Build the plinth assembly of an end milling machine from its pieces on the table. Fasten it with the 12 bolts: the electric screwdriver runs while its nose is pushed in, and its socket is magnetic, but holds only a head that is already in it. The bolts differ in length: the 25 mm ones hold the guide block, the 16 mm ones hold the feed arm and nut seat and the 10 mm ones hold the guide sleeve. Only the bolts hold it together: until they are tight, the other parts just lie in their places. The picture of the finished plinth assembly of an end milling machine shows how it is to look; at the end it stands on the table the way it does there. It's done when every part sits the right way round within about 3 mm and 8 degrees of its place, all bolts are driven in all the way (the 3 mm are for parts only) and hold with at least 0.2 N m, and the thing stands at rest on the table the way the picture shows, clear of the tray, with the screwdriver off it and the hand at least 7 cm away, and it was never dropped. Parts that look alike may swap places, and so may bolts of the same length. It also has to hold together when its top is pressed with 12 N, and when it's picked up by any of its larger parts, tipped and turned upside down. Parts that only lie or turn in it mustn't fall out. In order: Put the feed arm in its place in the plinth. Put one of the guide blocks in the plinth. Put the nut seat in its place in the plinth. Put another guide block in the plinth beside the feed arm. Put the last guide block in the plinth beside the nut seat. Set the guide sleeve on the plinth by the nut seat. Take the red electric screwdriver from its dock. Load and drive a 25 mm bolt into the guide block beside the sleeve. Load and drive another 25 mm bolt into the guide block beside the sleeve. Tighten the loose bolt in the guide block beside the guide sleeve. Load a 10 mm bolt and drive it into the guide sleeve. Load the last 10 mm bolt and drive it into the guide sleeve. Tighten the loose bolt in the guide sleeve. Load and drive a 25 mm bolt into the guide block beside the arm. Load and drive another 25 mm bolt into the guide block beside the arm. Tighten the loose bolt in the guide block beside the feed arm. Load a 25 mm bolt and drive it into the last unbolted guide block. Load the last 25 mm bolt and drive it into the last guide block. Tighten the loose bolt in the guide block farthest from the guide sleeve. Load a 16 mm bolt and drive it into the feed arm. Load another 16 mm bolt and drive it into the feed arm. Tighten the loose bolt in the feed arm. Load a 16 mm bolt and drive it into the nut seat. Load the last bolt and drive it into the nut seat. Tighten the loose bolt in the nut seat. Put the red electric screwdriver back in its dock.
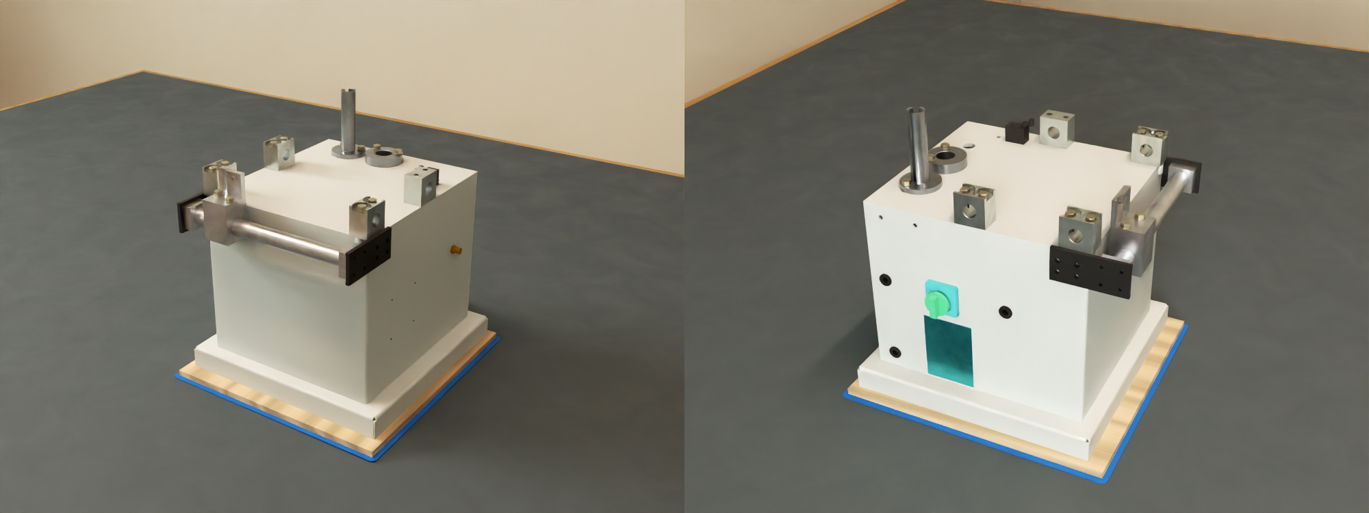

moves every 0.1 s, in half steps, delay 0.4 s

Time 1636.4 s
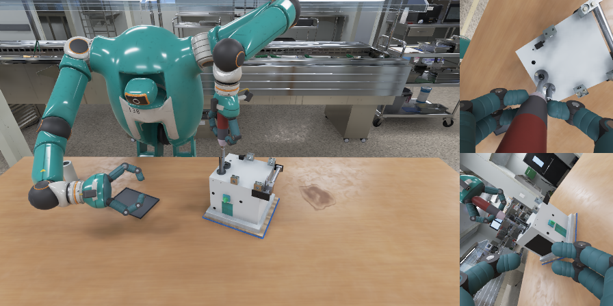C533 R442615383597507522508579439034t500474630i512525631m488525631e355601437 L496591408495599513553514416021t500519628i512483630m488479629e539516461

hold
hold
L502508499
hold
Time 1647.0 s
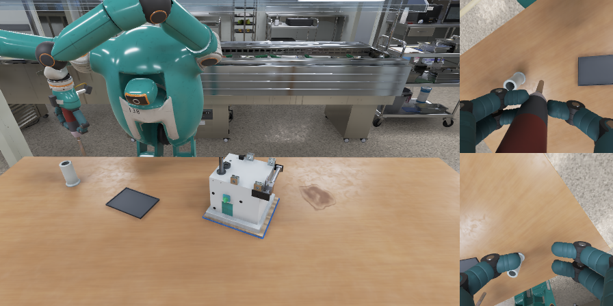C533 R296596414513599502425509565034t500474630i512525631m488525631e283536488 L372598433491599509585513449021t500519629i512484630m488479630e443512440

L486552500
L496560498498500501500
L499564498
L500568500
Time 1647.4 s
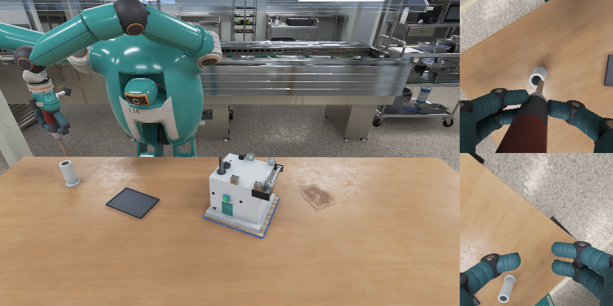C533 R282594417500600500435500576034t500474630i512525631m488525631e283532492 L356603437490599509588513454021t500519629i512484630m488479630e430520444

L501568502
L501554502
L500538500
R500500500500502500500 L499526498
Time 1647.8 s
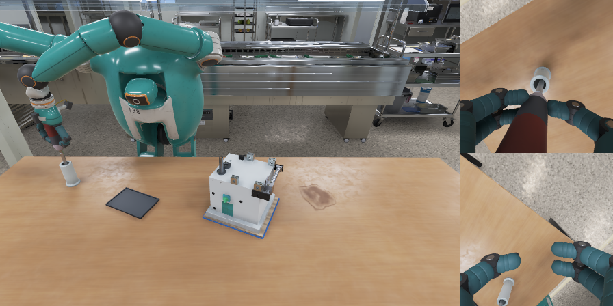C533 R281594417500600500435500576034t500474630i512525631m488525631e283532492 L355616436490599509588513454021t500519629i512484630m488479630e427529443

R500500500 L499516498
L500510500
L500506500
hold
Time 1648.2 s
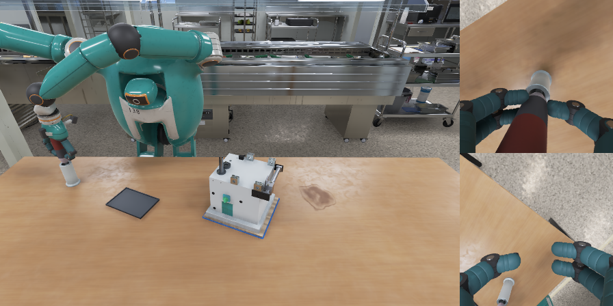C533 R281594417500600500435500576034t500474630i512525631m488525631e283532492 L355628436490599509588513454021t500519629i512484630m488479630e426535443

hold
hold
hold
hold
